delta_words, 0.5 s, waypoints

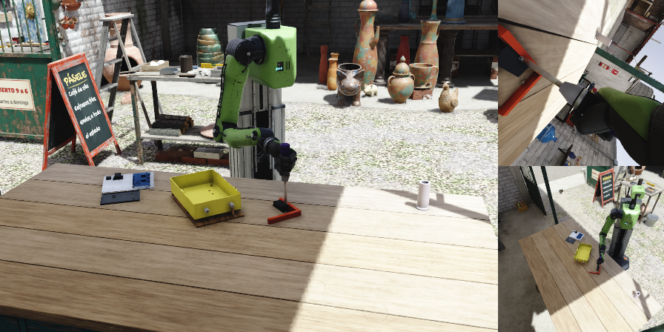R 96 659 1627, -19 14 -97, 98 14 -18, 0, tips 37 65 102, 20 35 72, 5 34 71, -9 30 67. Base. Camera 1590, -1 37 93, 100 3 0

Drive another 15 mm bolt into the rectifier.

R up 1 away 2 tipaway 0t497506497i503508484m501511485r498513484 B500500500
